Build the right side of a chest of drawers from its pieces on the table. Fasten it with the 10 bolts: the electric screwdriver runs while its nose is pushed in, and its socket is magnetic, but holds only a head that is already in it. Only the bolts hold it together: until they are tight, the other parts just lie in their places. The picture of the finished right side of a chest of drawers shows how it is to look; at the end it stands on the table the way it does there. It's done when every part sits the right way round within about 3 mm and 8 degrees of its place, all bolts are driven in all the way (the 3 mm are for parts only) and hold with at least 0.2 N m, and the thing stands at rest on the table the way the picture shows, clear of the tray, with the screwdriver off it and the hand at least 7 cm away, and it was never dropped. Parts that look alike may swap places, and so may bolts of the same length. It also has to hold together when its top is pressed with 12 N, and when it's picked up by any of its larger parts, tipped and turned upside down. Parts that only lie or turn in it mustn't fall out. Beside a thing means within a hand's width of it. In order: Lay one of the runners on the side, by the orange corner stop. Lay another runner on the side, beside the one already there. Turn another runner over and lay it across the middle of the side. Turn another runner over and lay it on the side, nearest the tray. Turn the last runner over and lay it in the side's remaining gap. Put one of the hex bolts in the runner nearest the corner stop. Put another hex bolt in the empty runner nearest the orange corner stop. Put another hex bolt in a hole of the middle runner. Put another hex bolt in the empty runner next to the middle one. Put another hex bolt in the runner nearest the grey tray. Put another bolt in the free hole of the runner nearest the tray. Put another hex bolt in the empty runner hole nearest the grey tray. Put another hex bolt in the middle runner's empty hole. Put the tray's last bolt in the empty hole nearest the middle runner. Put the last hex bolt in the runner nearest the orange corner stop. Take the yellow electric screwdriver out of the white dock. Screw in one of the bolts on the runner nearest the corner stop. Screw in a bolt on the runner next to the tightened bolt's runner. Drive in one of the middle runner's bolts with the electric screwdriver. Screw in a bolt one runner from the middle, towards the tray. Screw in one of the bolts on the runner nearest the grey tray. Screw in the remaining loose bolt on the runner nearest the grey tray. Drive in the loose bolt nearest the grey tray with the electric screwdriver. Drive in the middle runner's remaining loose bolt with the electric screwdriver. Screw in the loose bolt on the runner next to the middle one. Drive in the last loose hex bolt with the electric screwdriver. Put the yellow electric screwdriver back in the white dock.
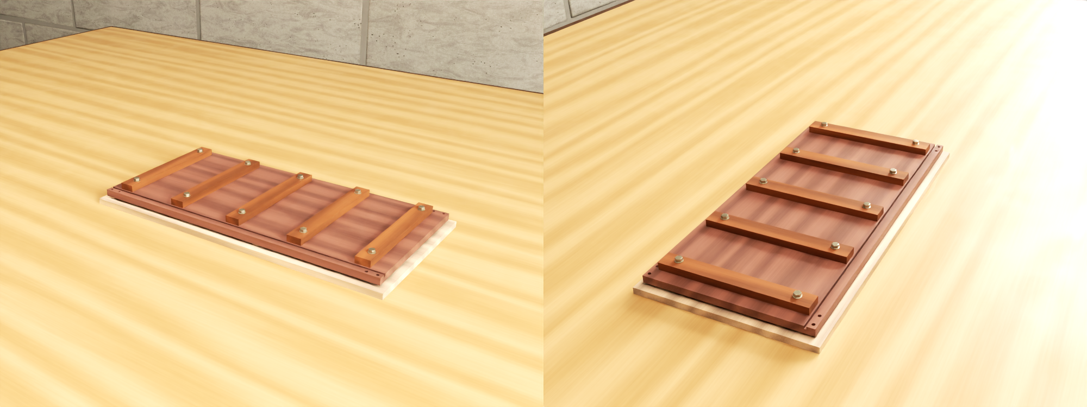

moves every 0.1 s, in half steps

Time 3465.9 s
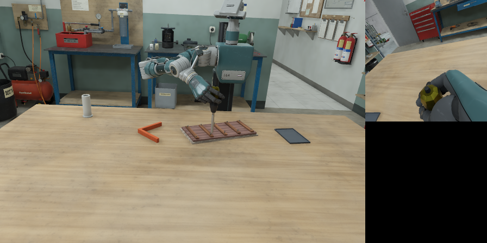C522 R541583521583556503500505400000t514539622i526548622m504550624r490544555l478542551e459575614

Ri496494498
Rt501531484m501489493
Rt501530485i495487494
Rm501490494
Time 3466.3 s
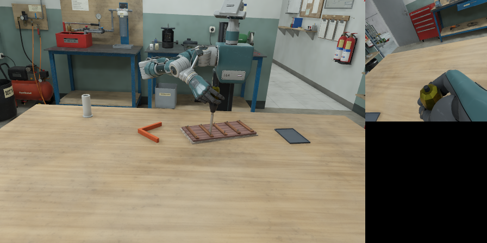C522 R541583521583556503500505400000t515539621i520552624m502551624r491544555l478542551e459575614

Rt500530485i496482491m503491495
Ri499475486m503492496
Rt499530485m502492495
Ri497483492m499487492
